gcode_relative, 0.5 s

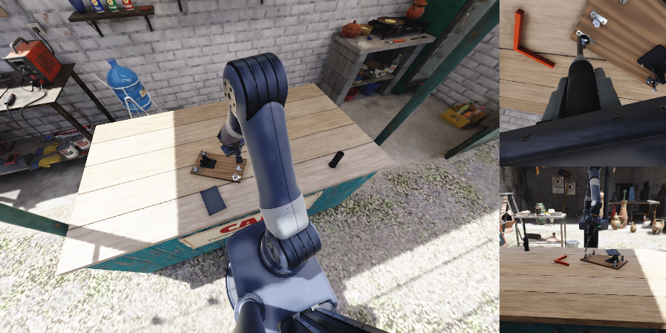R 548 25 957, 39 -19 -90, -25 92 -30, 33. Base. Camera 10 132 1604, 54 -18 -82, -31 -95 0

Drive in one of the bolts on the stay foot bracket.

G91 G1 X4.2 Y-5.8 Z22.9 A8.7 B8.8 C0.6 S0.0
